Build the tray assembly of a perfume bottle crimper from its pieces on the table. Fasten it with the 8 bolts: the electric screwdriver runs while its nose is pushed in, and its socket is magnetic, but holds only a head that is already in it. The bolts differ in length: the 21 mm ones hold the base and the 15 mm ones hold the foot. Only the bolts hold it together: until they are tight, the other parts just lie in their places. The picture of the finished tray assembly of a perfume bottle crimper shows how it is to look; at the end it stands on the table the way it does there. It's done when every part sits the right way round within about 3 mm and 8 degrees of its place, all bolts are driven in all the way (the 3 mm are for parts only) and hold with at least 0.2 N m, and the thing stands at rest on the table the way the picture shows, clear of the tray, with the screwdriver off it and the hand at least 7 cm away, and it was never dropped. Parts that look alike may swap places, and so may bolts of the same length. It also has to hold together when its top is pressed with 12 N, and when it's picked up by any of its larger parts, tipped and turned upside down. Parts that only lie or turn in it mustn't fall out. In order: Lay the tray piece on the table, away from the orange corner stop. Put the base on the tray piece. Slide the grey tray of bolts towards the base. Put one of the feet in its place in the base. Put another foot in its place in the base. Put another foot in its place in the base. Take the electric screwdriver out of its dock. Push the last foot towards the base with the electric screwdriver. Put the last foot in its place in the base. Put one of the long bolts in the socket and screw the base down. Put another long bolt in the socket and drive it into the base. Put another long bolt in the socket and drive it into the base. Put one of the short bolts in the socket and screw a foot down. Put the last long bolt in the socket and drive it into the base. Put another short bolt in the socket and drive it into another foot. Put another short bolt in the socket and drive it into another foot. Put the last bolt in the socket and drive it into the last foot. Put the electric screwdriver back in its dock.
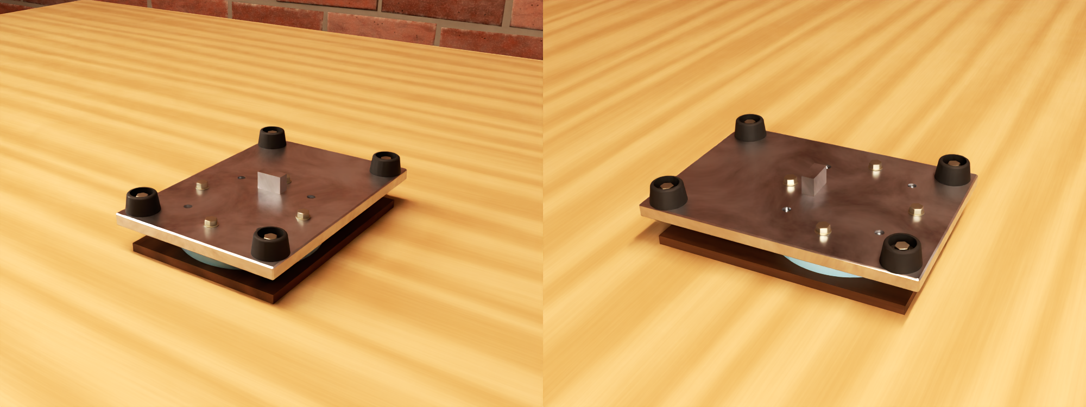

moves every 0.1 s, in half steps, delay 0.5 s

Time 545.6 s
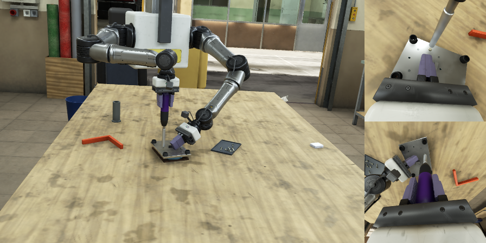C519 R490612612501600501406501465032e411566635 L500659615430552451443499582000e572588693

L502480500500502498514
R500500500 L507492504495508495506
L515498506486518488509
L528504513476532480500
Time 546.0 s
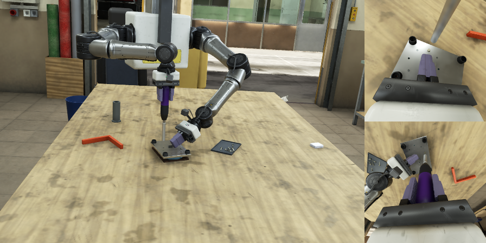C519 R490608612501600501406501465032e411565635 L500655616430553452443499582000e573584692

L537506515470542472509
L541506516468548469500e508476500
L539504516469548468500
L539506516469548468500
